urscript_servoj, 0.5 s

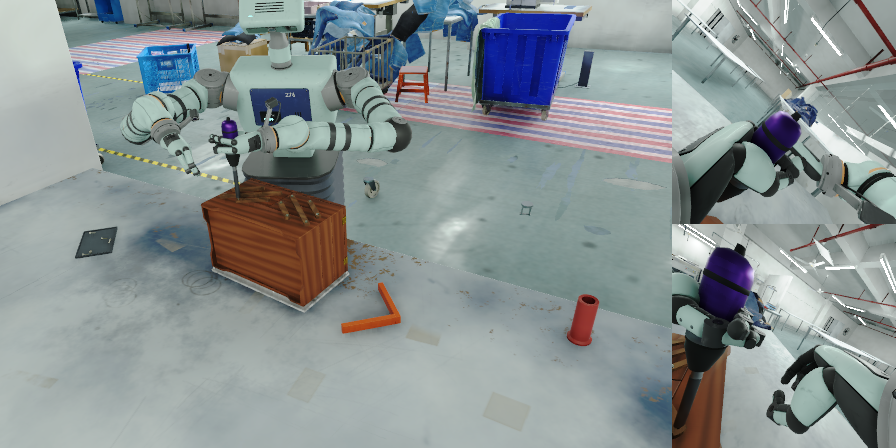R joints 81 44 -37 80 89 -66 44, 678 -66 292, 13 45 -88, 87 37 32, 4, tips 15 27 91, 15 52 92, 5 36 62. L joints 79 45 -53 97 35 -17 145, 616 -50 355, 1 -100 6, -100 0 3, 0, tips 11 -38 96, 17 -27 98, 5 -37 68. Torso joints 179. Base. Camera 1683 390 750, -86 -13 -49, -13 99 -4
servoj([1.4191, 0.7704, -0.6423, 1.3990, 1.5529, -1.1492, 0.7731]) # right
rq_move(241) # right
set_thumb([0.015, 0.027, 0.091]) # right
set_index([0.015, 0.052, 0.092]) # right
set_middle([0.005, 0.036, 0.062]) # right
servoj([1.3787, 0.7926, -0.9214, 1.6861, 0.6182, -0.2974, 2.5240]) # left
rq_move(255) # left
set_thumb([0.011, -0.038, 0.096]) # left
set_index([0.017, -0.027, 0.098]) # left
set_middle([0.005, -0.037, 0.068]) # left
set_torso([0.179])
set_base([0.000, 0.000, 0.0000])

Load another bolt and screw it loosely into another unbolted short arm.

servoj([1.4202, 0.7695, -0.6423, 1.3965, 1.5536, -1.1494, 0.7718]) # right
rq_move(242) # right
set_thumb([0.015, 0.027, 0.090]) # right
servoj([1.3738, 0.7908, -0.9196, 1.6855, 0.6165, -0.2972, 2.5194]) # left
set_thumb([0.025, -0.053, 0.089]) # left
set_index([0.021, -0.009, 0.084]) # left
set_middle([0.005, -0.036, 0.062]) # left
set_base([0.000, 0.000, 0.0002])
